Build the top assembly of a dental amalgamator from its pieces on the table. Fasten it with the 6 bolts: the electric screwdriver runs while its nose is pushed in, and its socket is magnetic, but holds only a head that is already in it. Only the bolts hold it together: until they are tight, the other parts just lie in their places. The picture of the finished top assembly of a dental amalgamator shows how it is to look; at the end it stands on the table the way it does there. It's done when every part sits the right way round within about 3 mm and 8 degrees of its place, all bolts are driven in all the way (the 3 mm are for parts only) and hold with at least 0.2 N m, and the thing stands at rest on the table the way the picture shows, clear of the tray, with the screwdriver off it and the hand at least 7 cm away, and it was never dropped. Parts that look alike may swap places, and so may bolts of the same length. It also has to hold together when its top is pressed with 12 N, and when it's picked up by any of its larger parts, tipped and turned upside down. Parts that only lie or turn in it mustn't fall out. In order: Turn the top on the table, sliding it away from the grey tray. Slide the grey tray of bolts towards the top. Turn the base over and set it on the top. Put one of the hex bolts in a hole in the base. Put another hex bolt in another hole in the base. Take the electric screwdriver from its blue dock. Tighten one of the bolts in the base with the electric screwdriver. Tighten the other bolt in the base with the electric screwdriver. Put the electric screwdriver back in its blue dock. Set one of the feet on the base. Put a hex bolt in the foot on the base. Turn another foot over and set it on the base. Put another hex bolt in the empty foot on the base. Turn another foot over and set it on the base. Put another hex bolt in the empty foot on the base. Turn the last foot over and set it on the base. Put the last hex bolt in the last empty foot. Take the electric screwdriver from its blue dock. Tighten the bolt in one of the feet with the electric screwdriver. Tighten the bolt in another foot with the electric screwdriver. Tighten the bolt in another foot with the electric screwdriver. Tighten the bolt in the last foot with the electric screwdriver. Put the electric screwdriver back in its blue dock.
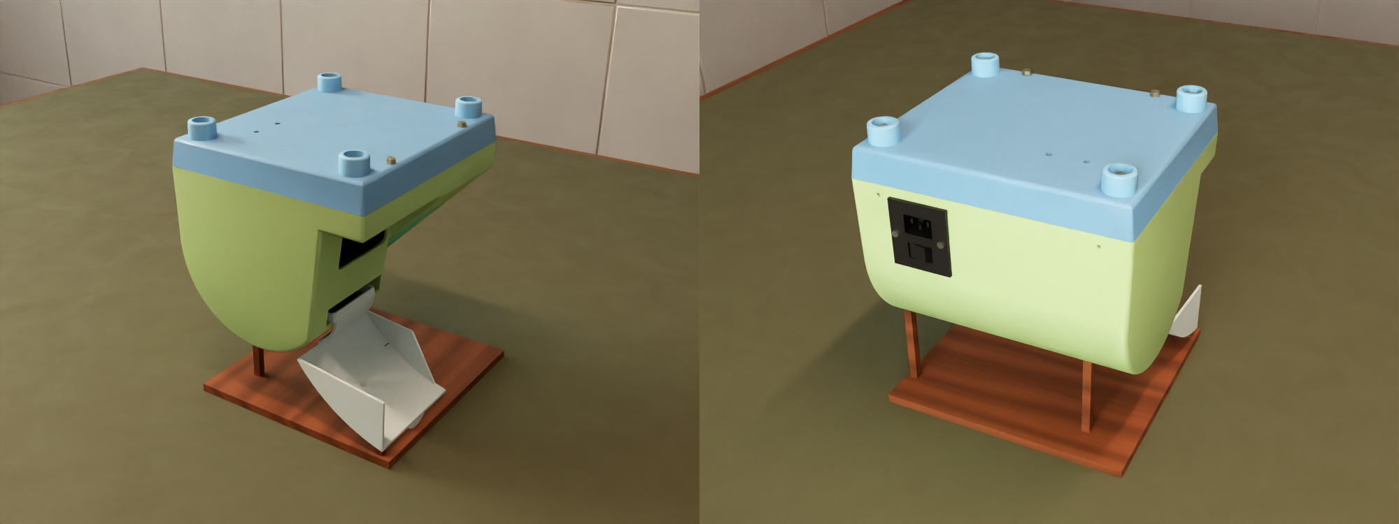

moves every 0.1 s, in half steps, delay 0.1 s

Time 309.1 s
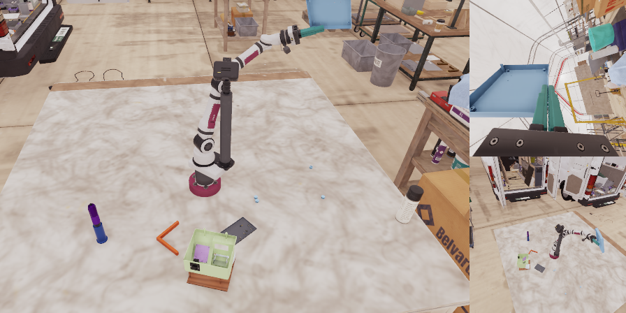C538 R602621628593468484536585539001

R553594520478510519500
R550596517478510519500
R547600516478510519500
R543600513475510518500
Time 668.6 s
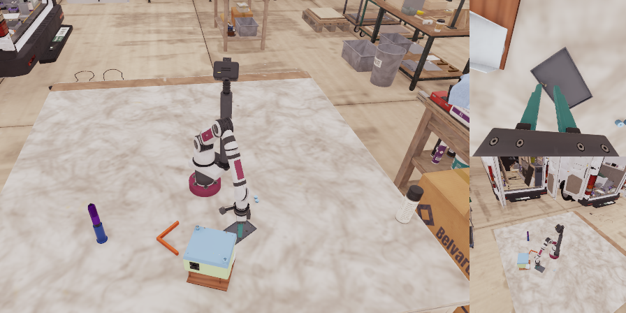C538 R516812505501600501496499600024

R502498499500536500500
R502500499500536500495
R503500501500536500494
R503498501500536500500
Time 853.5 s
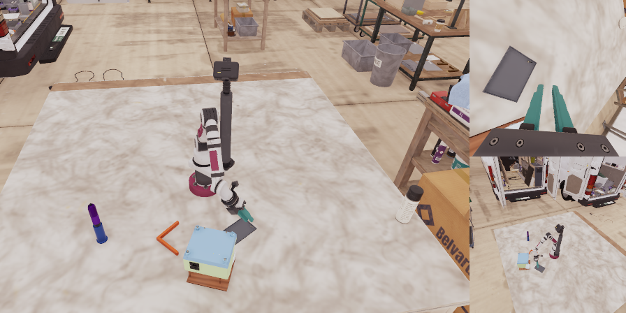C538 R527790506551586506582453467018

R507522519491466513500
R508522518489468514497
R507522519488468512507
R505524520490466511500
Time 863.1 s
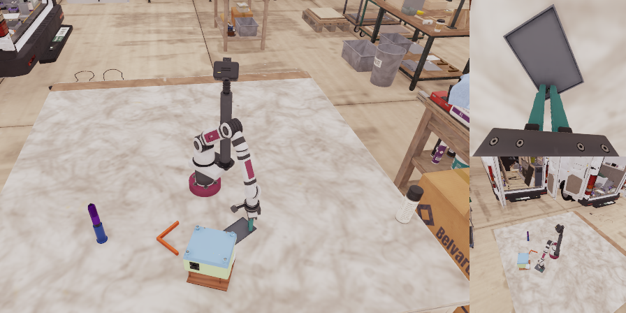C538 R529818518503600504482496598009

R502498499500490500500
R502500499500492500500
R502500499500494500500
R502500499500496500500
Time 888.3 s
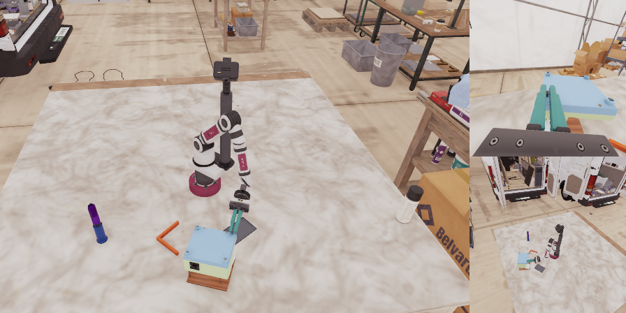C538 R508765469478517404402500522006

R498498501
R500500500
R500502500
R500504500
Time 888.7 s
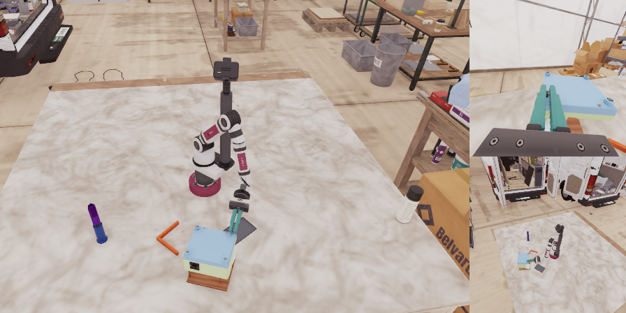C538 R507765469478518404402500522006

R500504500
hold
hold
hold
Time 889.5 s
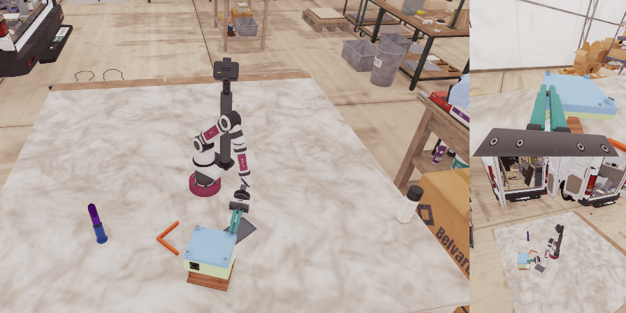C538 R507766469478518404402500522006

hold
R500502500
hold
R500504500
R500504500
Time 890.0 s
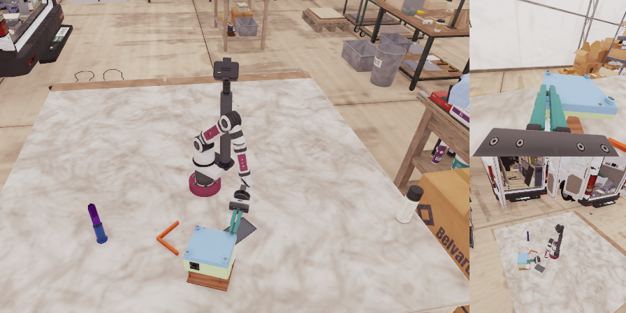C538 R507766469478518404402500522006

hold
hold
hold
hold
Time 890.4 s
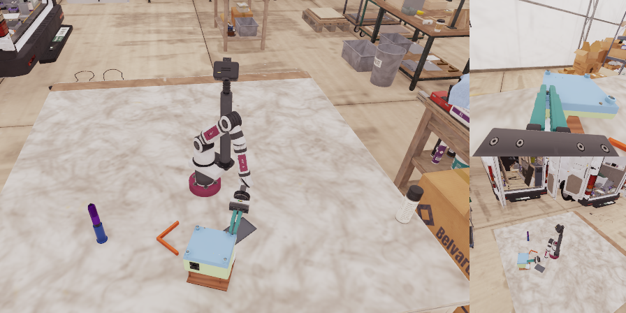C538 R507766469478518404402500522006

hold
hold
hold
hold
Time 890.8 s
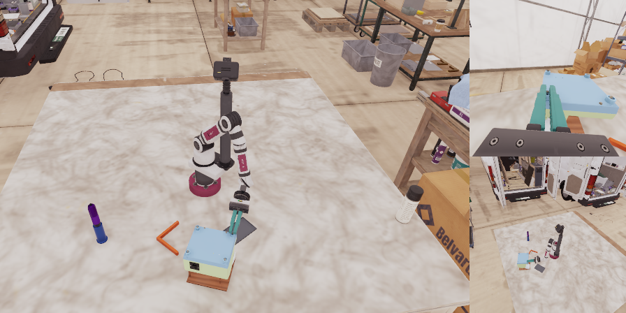C538 R507766469478518404402500522006

hold
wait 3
R502500499500500500514
R502500499500500500507
hold
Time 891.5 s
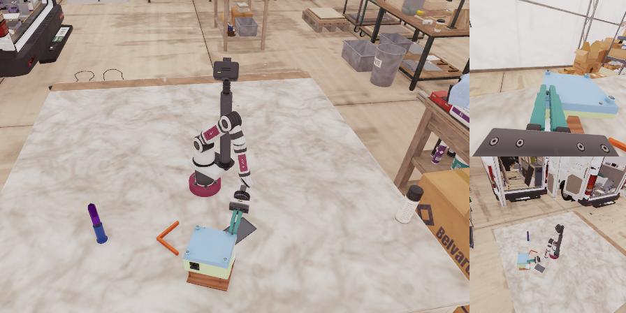C538 R508766469478518404402500522007

hold
hold
hold
hold
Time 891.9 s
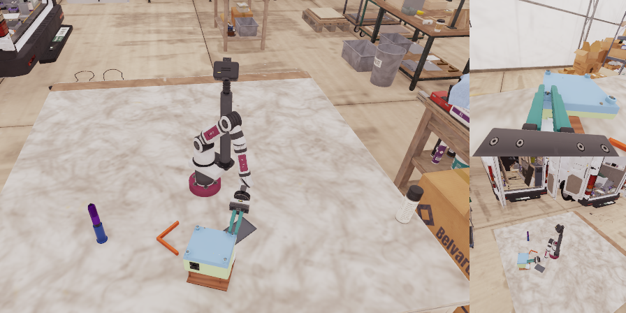C538 R508766469478518404402500522013

hold
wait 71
R497494499
R489478496502504499500
R473468488504510498500
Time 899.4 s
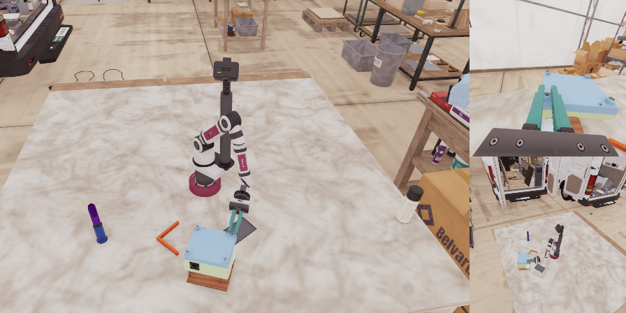C538 R507765469478518404403500522013

R443474476506520495500
R416486470509528491500
R401496471512532488500
R398502474513532485500
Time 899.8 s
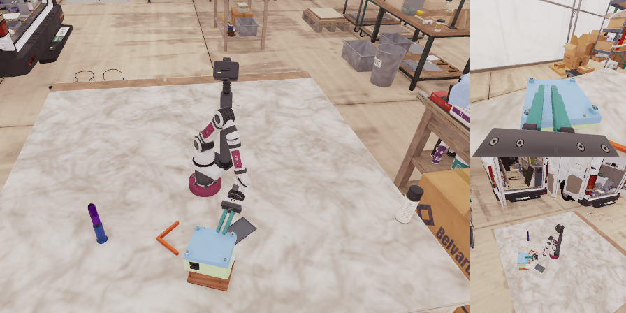C538 R493761464464525410407503538013

R399506481511532482500
R402508488509532481500
R402508492509532481500
R405508495508530479500
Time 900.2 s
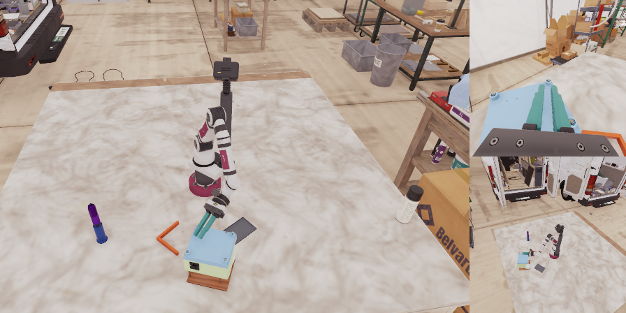C538 R472762460449538423420511558013

R410508500506530475500
R414506504504530476504
R419504511504530474500
R424504517501528473503
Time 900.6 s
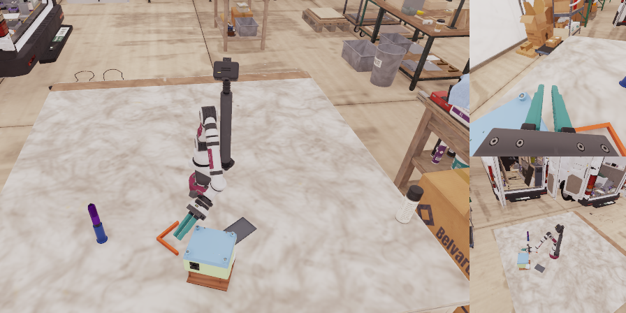C538 R452764460442551437437521575017

R429502524502528475500
R432500529502530475505
R435500536501530478500
R436502543501530478504
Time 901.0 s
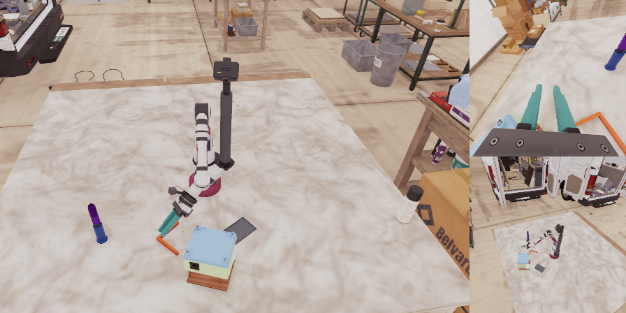C538 R437764466441563450459531586023

R435504545503530477500
R437506544505530478504
R439504545505530478500
R442504546505532478503
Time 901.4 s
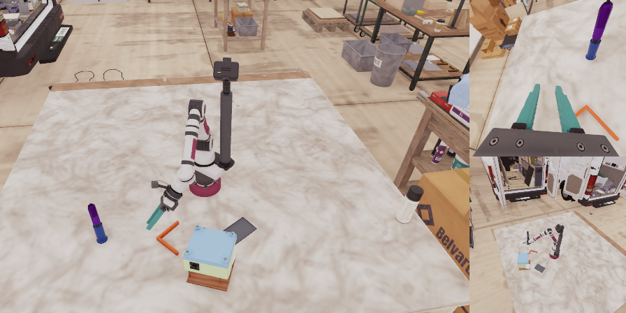C538 R423765475443574464485534593031

R444506546505530478500
R444506546503528477504
R447504547502528475500
R448504546502528475503
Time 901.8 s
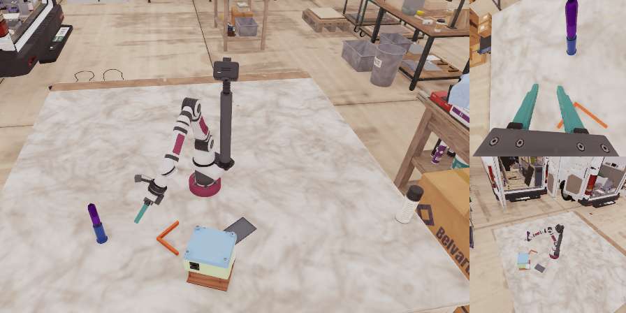C538 R411766485451584477511532594038

R447504542499526474500
R447504542498526472504
R446502545496526473500
R446500549495526476504
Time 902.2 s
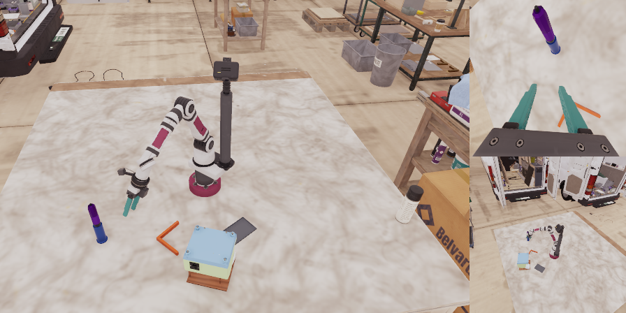C538 R400767495467593484536528589045

R443500553495526476500
R439502554495526474505
R441504554495526474500
R445504552493526475504
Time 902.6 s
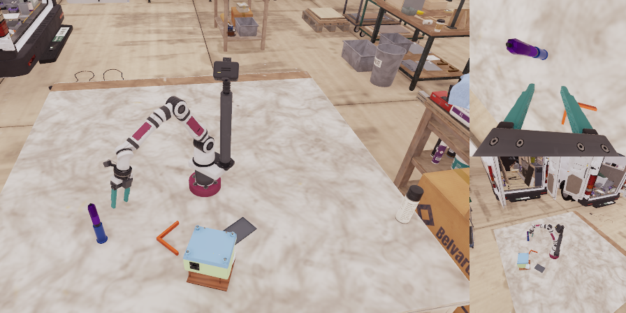C538 R387767506483597485557522579054

R447506548491526476500
R451510542489524476503
R457512531488524475500
R460514518487522475500
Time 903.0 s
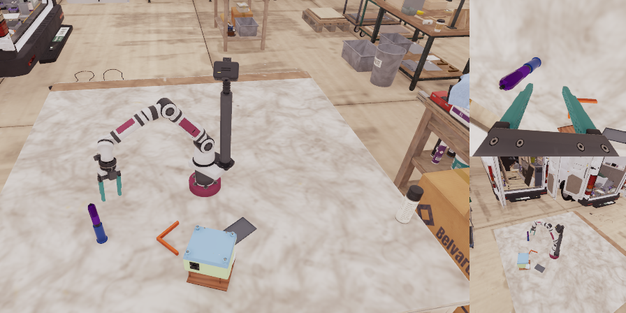C538 R376769516499598479574515565061

R462514509483520477500
R465514501478520477500
R466512494477518478500
R466510487475516479500
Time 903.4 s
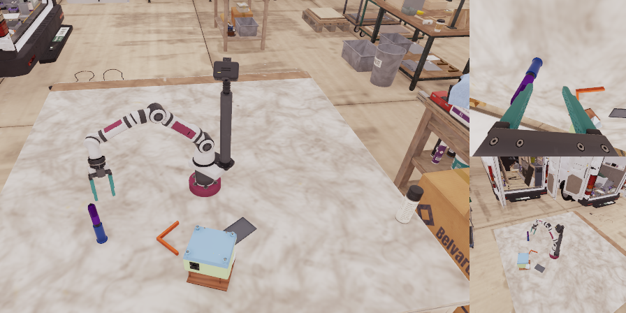C538 R369772517513593465586508551061

R467508482475516479500
R468508479474514481500
R471506480473512484500
R476506480475510485500
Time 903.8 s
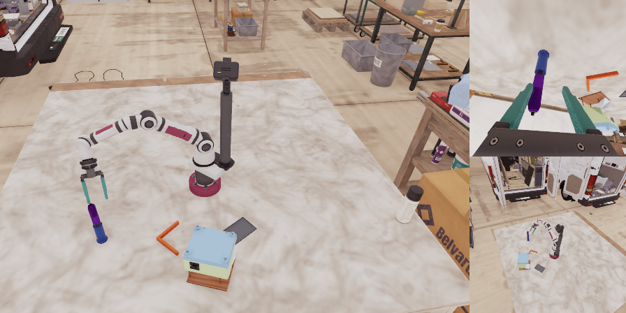C538 R362773513522581446591502541061

R480508481479508488500
R485512483483508492500
R493512481489506496500
R498510486495504498500
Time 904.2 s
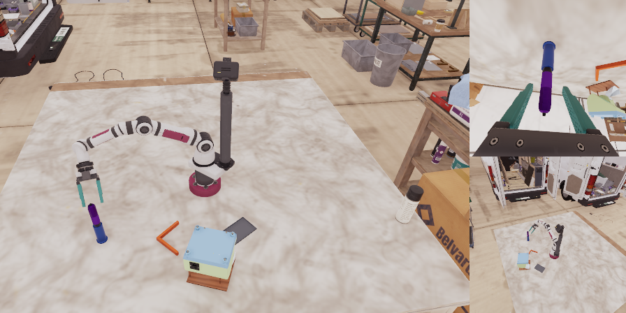C538 R358775509525571434594500535061

R500506491
hold
R500500500
hold
hold
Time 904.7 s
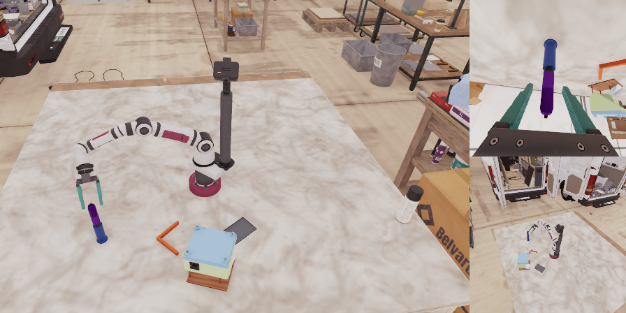C538 R358776508525570433594500534061

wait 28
R501502497500500500503
R504512489
R508522479500500500496
R510530473
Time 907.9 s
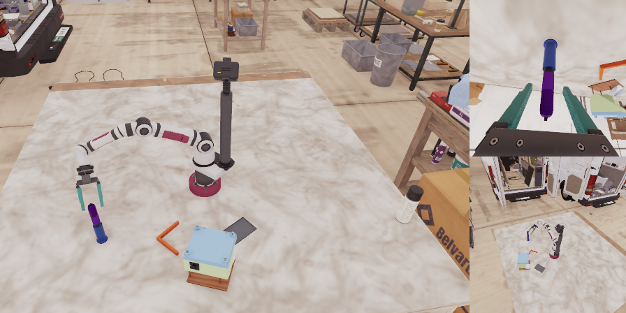C538 R359778506525570433594500534064

R512534473500500500490
R513536472
R512532473
R509526476
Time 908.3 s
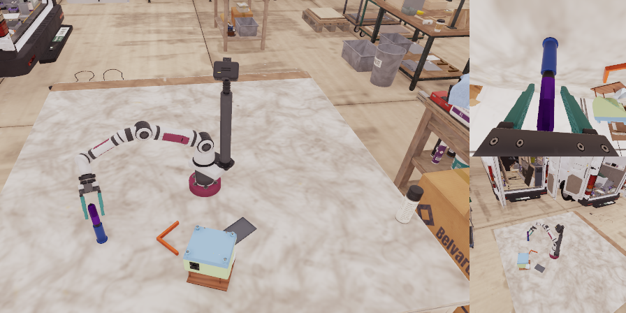C538 R361786500525570433594499534054

R508520479
R504514485
R503508492500500500503
R501504497
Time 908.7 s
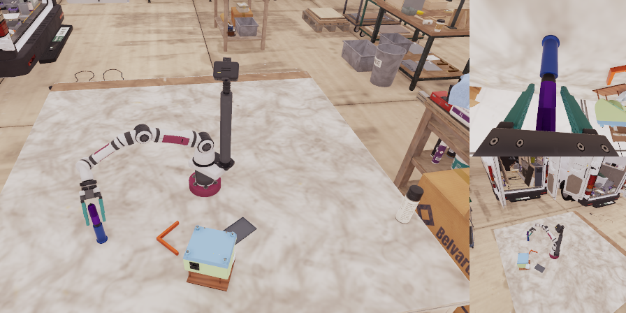C538 R363790496525570433594499535054

hold
R499500498500500500460
R500500500500500500460
R500500500500500500460
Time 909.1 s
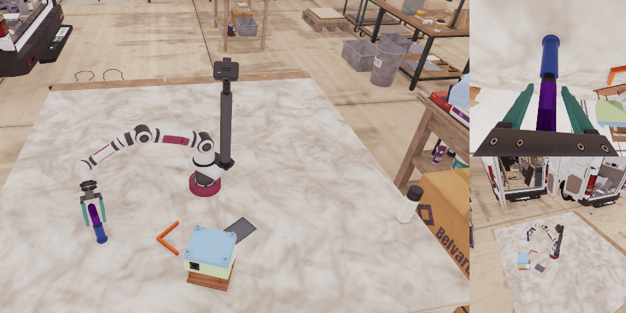C538 R363790496525570433594499535053

R500500500500500500460
R500500500500500500468
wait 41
R500494500
R500478500
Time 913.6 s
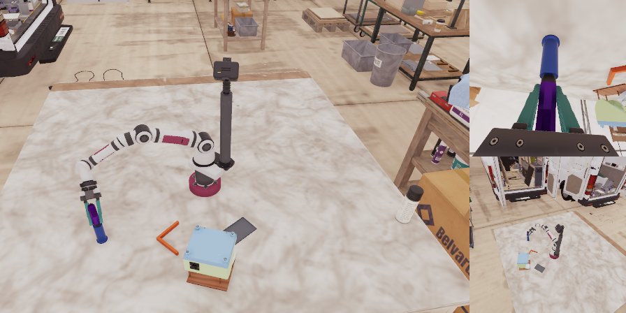C538 R363790496525570433594499535030

R500454500
R500432500
R500418500
R500412500
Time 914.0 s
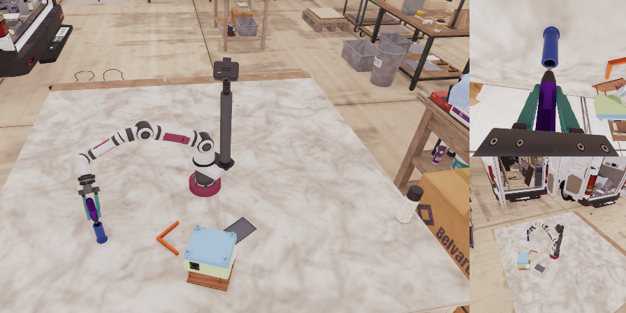C538 R363779496525570433594500534030

R505414497497498499500
R519416493497494499500
R541422488500490500500
R567440483500484500500
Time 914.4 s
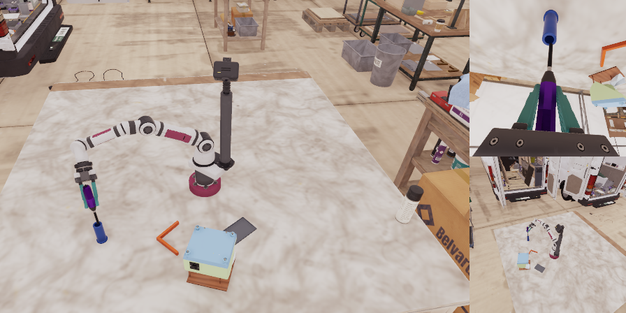C538 R366761495526570434593500537030

R587458478499478498500
R597464475501476497500
R599466476502478499500
R599466476500480500500
